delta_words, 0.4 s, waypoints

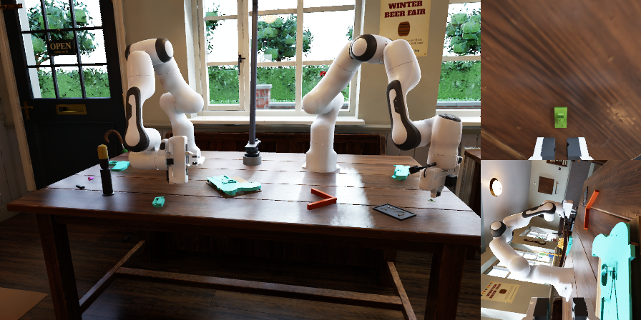R -200 342 1334, 98 -3 -22, -1 98 -19, 19. L 701 441 1142, -2 100 4, 84 0 54, 10. Camera 474, -1 25 97, 100 2 0

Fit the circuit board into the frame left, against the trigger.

R right 0 L down 19 tipaway 0 open 1
